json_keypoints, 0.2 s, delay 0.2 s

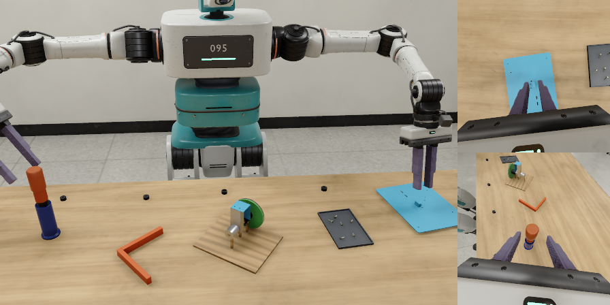R 454 -494 959, 27 58 -77, 92 -40 2, 70. L 423 552 844, 26 4 -97, 18 -98 0, 25. Base. Camera 1356 -65 1503, -87 7 -50, 8 100 0
{"right": {"points": [421.2, -564.1, 1051.4, 412.4, -476.5, 958.4, 494.8, -512.2, 960.3]}, "left": {"points": [392.0, 546.4, 959.6, 426.7, 529.6, 843.8, 418.8, 573.6, 843.7]}, "base": [0.0, 0.0, 0.000]}

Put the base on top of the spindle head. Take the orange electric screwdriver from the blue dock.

{"right": {"points": [420.7, -565.9, 1047.5, 412.7, -477.3, 955.2, 494.1, -515.3, 955.5]}, "left": {"points": [392.0, 546.5, 959.5, 426.7, 529.7, 843.7, 418.8, 573.6, 843.5]}}
